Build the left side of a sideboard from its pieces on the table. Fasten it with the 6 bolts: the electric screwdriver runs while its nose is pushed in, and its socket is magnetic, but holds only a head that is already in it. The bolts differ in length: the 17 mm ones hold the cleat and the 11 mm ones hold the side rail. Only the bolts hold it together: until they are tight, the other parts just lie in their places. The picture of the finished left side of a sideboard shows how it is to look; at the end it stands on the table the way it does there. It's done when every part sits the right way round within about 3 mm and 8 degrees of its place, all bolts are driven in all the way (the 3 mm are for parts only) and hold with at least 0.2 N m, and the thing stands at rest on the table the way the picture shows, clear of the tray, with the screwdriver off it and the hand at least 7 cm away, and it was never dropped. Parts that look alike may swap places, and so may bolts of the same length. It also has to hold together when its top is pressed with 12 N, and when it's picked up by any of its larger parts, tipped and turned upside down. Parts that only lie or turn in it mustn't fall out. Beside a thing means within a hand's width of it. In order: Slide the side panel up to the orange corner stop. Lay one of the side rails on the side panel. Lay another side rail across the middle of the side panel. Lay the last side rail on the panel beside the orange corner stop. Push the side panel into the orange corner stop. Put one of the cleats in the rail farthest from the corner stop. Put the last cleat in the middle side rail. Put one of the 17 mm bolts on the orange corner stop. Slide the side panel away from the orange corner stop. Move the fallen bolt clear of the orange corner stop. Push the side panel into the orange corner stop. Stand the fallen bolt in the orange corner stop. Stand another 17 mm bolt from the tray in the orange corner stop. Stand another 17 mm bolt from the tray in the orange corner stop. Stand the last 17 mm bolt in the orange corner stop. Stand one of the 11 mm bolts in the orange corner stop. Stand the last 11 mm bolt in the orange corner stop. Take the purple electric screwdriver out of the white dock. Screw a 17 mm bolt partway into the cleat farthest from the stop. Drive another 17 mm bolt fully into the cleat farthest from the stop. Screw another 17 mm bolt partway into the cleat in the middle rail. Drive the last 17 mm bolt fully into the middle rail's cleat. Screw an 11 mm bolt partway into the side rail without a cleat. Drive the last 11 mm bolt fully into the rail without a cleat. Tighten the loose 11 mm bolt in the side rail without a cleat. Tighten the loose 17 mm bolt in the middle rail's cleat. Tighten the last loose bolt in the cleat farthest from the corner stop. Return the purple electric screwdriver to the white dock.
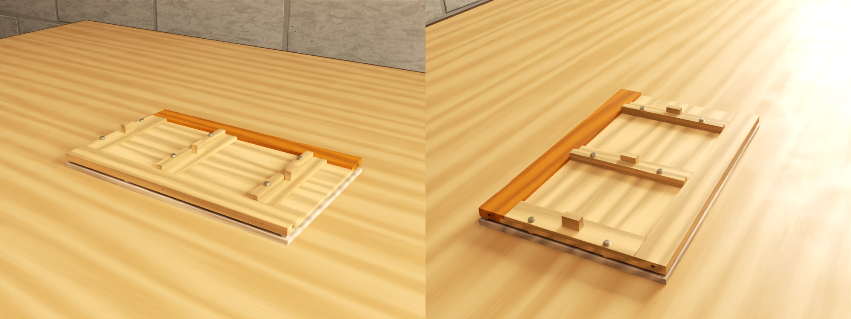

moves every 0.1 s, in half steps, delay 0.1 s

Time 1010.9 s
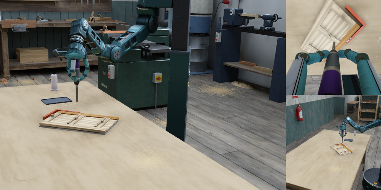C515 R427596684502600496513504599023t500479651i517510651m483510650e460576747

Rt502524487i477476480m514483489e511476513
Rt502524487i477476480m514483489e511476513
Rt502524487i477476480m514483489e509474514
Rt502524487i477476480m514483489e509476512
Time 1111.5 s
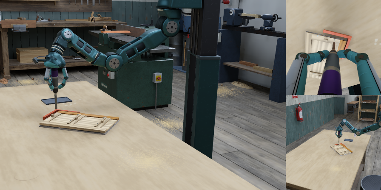C515 R400609693500600496554503584023t500480651i516509650m483510650e464584729

Rt501524486i479480483m516479487
Rt501525486i479480484m516479487
Rt501525486i479480484m516479487
Rt501524486i479480484m516479487
Rt501524486i479480483m516479487
Rt501524486i479480484m516479487
Rt501525486i479480484m516479487
Rt501525486i479480484m516479487
Rt501524486i479480484m516479487
Rt501524486i479480484m516479487
Rt501524486i479480484m516479487
Rt501525486i479480484m516479487
Rt501525486i479480484m516479487
Rt501524486i479480484m516479487
Rt501524486i479480484m516479487
Rt501524486i479480484m516479487
Rt501525486i479480484m516479487
Rt501525486i479480484m516479487
Rt501524486i479480484m516479487
Rt501524486i479480484m516479487
Rt501524486i479480484m516478487
Rt501525486i479480484m516478487
Rt501525486i479480484m516478487
Rt501524486i479480484m516478487
R500498500t501524487i479480484m516478487
R496504502t501524486i479480484m516478487
R494510502t501525486i479481484m516478487
R492516502t501525486i479481484m516478487
R494520502498500502500t501524486i479481484m516478486
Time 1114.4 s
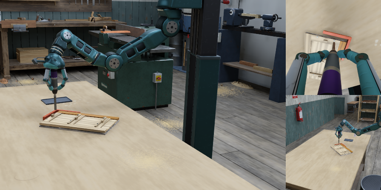C515 R399610694500600496554503584023t500480651i516509650m483510650e464584729

R496518502t501524486i479481484m516478486
R500514502t501524486i479481484m516478486
R502510502t501525486i479481484m516478487
R502510502t501525486i479481484m516478487
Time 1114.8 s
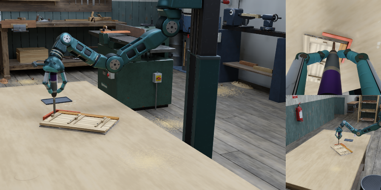C515 R398614694499600496554504584023t500480651i516509650m483510650e464585730

R502512502t501524486i479481484m516478486
R500516502t501523487i479481484m516478486
R500516500t501523487i479481484m516478486
R500516500t501524487i479481485m516478487
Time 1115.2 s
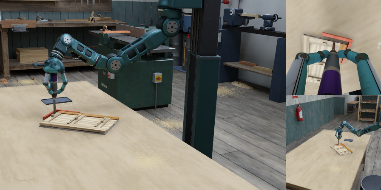C515 R398615694498600495554505584023t500480651i516509650m483510650e465586731

Rt501524486i479481484m516478486
R500514500t501524486i479481484m516478486
Rt501524487i479481485m516478487
Rt501523487i479481484m516478486
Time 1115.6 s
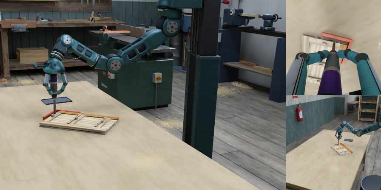C515 R398616694498600495554505584022t500480651i516509650m483510650e465587731

Rt501523487i479481484m516478486
Rt501523487i479481484m516478486
Rt501524487i479481485m516478487
Rt501524487i479481485m516478487
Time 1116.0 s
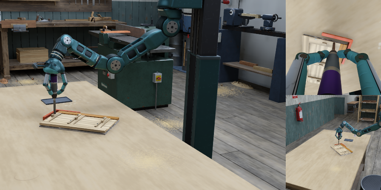C515 R398616694498600495554505584023t500480651i516509650m483510650e465587731

R500512500t501524487i479481485m516478487
Rt501523487i479481484m516478486
Rt501523487i479481484m516478486
R500512500t501524487i479481485m516478487
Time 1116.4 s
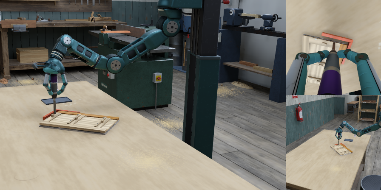C515 R398616694498600495554505584023t500480651i516509650m483510650e465587731

R500514500t501524487i479481485m516478487
Rt501524487i479481485m517478487
Rt501523487i479481484m517478486
Rt501524487i479481485m517478487
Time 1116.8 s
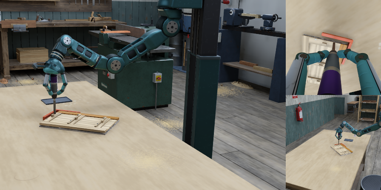C515 R398616694498600495554505584023t500480651i516509650m483510650e465587731

Rt501524487i479481485m517478487
R500514500t501523487i479481484m517478486
Rt501523487i479481484m517478486
Rt501523487i479481485m517478486
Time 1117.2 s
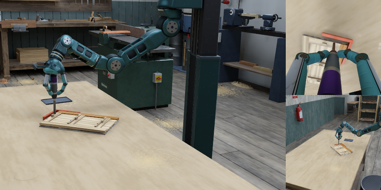C515 R398616694498600495554505584023t500480651i516509650m483510650e465587731

R500514500t501523487i479481485m517478486
Rt501523487i479481485m517478486
R500516500t501524487i479481485m517477486
Rt501524487i479482485m517477486
Rt501523487i479482485m517477486
Rt501523488i479482485m517477486
Rt501523487i479482485m517477486
Rt501523487i479482485m517477486
Rt501523487i479482485m517477486
R500514500t501523487i479482485m517477486
Rt501523487i480482485m517477486
R500516500t501523487i480482485m517477486
Rt501524487i479482485m517477486
Rt501524487i480482485m517477486
Rt501523487i480482485m517477486
Rt501523488i480482485m517477486
Rt501523487i480482485m517477486
Rt501523487i480482485m517477486
Rt501523487i480482485m517477486
Rt501523487i480482485m517477485
Rt501523487i480482485m517477485
Rt501523487i480482485m517477485
Rt501523487i480482485m517477485
Rt501523487i480482485m517477485
Rt501523487i480482485m517477485
Rt501523487i480482485m517477485
Rt501523487i480482485m517477485
Rt501523487i480482485m517477485
Rt501523487i480482485m517477485
Rt501523487i480482485m517477485
R500504500t501523487i480482485m517477485
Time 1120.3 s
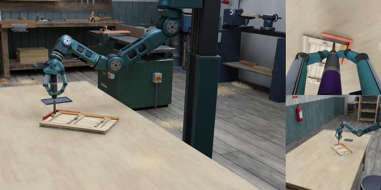C515 R398616694498600495554505584023t500480651i516509650m483510650e465587731

R490424496t501523487i480482485m517477485
R480340491t501523487i480482485m517477485
R484348491t501524487i480482486m517477486
R498430496t501524487i480482486m517477486
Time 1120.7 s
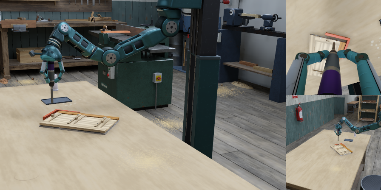C515 R395596693498600495554505584023t500480651i516509650m483510650e460577729

Rt501523487i480482485m517477485
Rt501524486i479482485m517477485
Rt501524486i479482485m517477485
Rt501524486i480482485m517477485
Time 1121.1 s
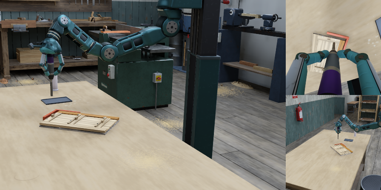C515 R395593692499600496554504584023t500480651i516509650m483510650e458572728

Ri480482485m517477485
Ri480482485m517477485
Ri479482485m517477485
Ri479483485m517477485
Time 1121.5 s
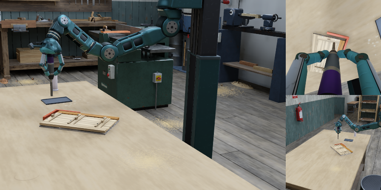C515 R395593693499600496554504584023t500480651i516509650m483510650e458572728

Ri480483485m517477485
R502498502i480483485m517477485
Ri479483485m517476485
Ri479483485m517476485
Ri479483485m517476485
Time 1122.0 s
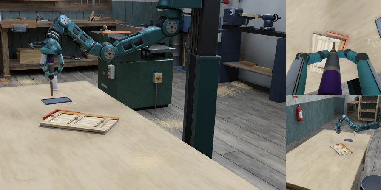C515 R395593693499600496554504584023t500480651i516509650m483510650e458572728

Rt501524487i480483485m517476485
Rt501524487i480483485m517476485
Ri479483485m517476485
Ri479483485m517476485
Rt501524486i479483485m517476485
Rt501524486i480483485m517476485
Ri480483485m517476485
Ri480483485m517476485
Ri479483485m517476485
Ri479483485m517476485
Ri480483485m517476485
Ri480483485m517476485
Ri480483486m518476485
Ri480483486m518476485
Ri479483486m518476485
Ri479483486m518476485
Ri479483486m518476485
Ri479483486m518476485
Ri479483485m518476484
Ri479483485m518476485
Ri479483485m518476485
Ri479483486m518476485
Ri479483485m518476484
Ri479483485m518476484
Ri479483485m518476484
R508500498i479483486m518476485
R516504493i479483486m518476485
R531514488i479483485m518476484
R549522484502500500500i479483485m518476484
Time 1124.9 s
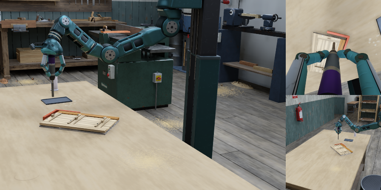C515 R398593692499600495554505584023t500480651i516509651m483510650e459573727

R565528479i479483485m518476484
R575530478i479483485m518476484
R581534484i479483485m518476484
R582534488i479483485m518476484
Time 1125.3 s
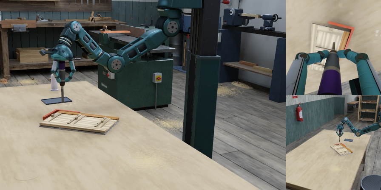C515 R411600688498600496554504584023t500480651i516509651m483510650e466585725

R576530492i479483485m518476484
R568524495i479483485m518476484
R550518498i479483485m518476484
R532512498i479483485m518476484
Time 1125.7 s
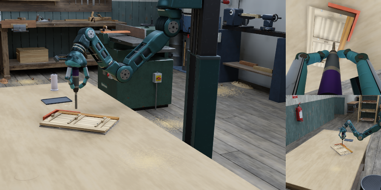C515 R427606686498600496554504584023t500480651i516509651m483510650e476596724

R516506499i479483485m518476484
R506500500500500498500i479483485m518476484
Ri479484485m518476484
Ri479484485m518476484
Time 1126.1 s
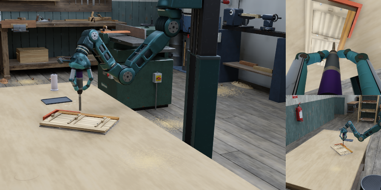C515 R430607686499600496554504584023t500480651i516509651m483510650e479599724

Ri479484485m518476484
Ri479484485m518476484
Ri479484485m518476484
Ri479484485m518476484
Ri479484485m518476484
Ri479484485m518476484
Ri479484485m518476484
Ri479484485m518476484
Ri479484485m518475484
Ri479484485m518475484
Ri479484485m518475484
Ri479484485m518475484
Ri479484485m518475484
Ri479484485m518475484
Ri479484485m518475484
Ri479484485m518475484
Ri479484485m518475484
Ri479484485m518475484
Ri479484485m518475484
Ri479484485m518475484
Ri479484485m518475484
Ri479484485m518475484
Ri479484485m518475484
Ri479484485m518475484
Ri479484485m518475484
Ri479484485m518475484
Ri479484485m518475484
Ri479484485m518475484
Ri479484485m518475484
Ri479484485m518475484
Ri479484485m518475484
Ri479484485m518475484
Ri479484485m518475484
Ri479484485m518475484
R496502500i479484485m518475484
R490508500i479484485m518475484
R486514503i479484485m518475484
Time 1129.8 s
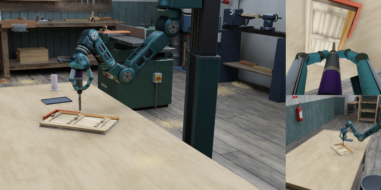C515 R429608686499600496554504584023t500480651i516509651m483510650e478599724

R488518503i479484485m518475484
R492516500i479484485m518475484
R498512500500500502500t500524487i479484485m518475484
R502510502i479484485m518475484
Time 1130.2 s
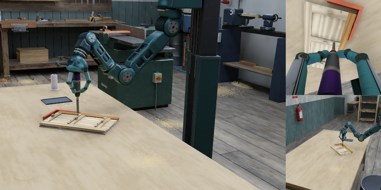C515 R427611686499600496554503584023t500480651i516509651m483510650e479600725

R502510502i479484485m518475484
R502512502i479485485m518475484
R502516500t500523487i479485485m518475484
R500516500i479485485m518475484
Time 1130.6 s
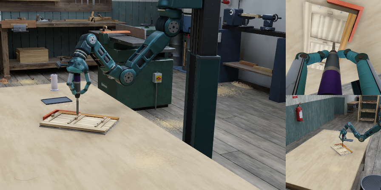C515 R427613686498600496554505584023t500480651i516509650m483510650e480601726

R500516500t500524487i479485486m518475484
Ri479485486m518475485
Rt500524486i479485486m518475484
Rt500524487i479485486m518475484
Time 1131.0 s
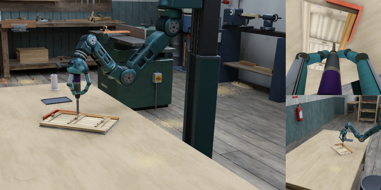C515 R427613687498600496554504584022t500480651i516509650m483510650e480601726

Ri479485486m518475484
Rt500523487i479485486m518475484
Rt500523488i479485486m518475484
Rt500522488i479485486m518475484
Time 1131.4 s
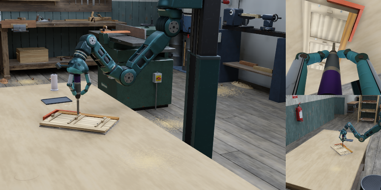C515 R427613686499600496554504584022t500480651i516509650m483510650e480601726

Ri479485486m518475484
R500510502t500524487i479485486m518475484
Ri479485486m518475484
Rt500523488i479485486m518475484
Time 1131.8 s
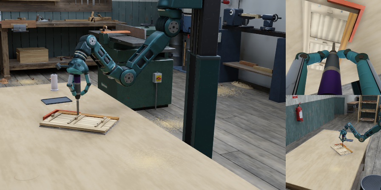C515 R427614686498600496554504584022t500480651i516509650m483510650e480601726

R500512502i479485486m518475484
Ri479485486m518475484
Rt500523487i479485486m518475484
Ri479485486m518475484
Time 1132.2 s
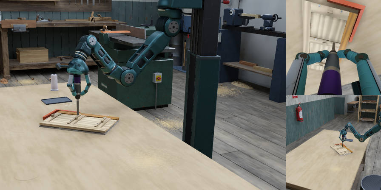C515 R427614686498600496554505584023t500480651i516509650m483510650e480602726

R498512500i480485486m518475484
Ri480485486m518475484
Rt500524487i479485486m519475484
Ri479485486m519475484
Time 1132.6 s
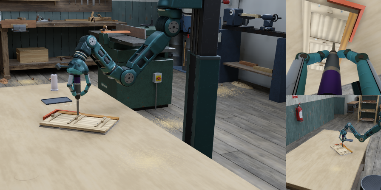C515 R427614686498600496554505584023t500480651i516509650m483510650e480602726

Ri479485486m519475484
R500512502t500523487i479485486m519475484
Ri479485486m519475484
Ri479485486m519475484
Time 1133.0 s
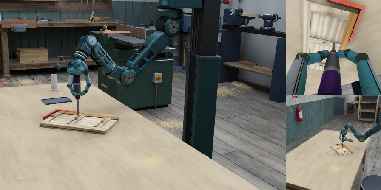C515 R427614686498600496554504584022t500480651i516509650m483510650e480602726

Ri480485486m519475484
Ri480485486m519475484
R500512500i480485486m519475484
Ri479485486m519475484
